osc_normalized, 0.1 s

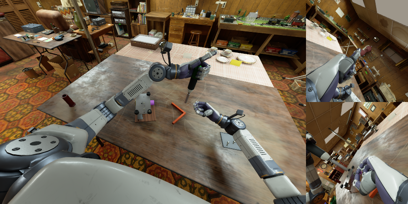R 546 -45 168, -37 93 2, 93 37 -1, 0, tips 17 41 105, 19 54 107, 6 45 62, -10 43 56, -22 42 51. L 531 -60 411, -26 -96 -4, -96 26 -4, 0, tips 65 -95 79, 22 -35 63, 5 -32 65, -11 -31 64, -28 -42 73. Base. Head 22 49. Camera 122 29 650, 60 24 -76, 37 -93 0

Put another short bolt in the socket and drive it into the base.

[0.000, 0.078, 0.001, 0.054, 0.022, 0.001, 1.00, 0.000, 0.000, 0.000, 0.000, 0.000, 0.000, 0.000, 0.000, 0.000, 0.000, 0.000, 0.000, 0.000, 0.000, 0.000, 0.000, 0.000, 0.000, 0.000, 0.000, 0.000, 1.00, 0.000, 0.000, 0.000, 0.000, 0.000, 0.000, 0.000, 0.000, 0.000, 0.000, 0.000, 0.000, 0.000, 0.000, 0.000, 0.000, 0.000, 0.000, 0.000, 0.000]
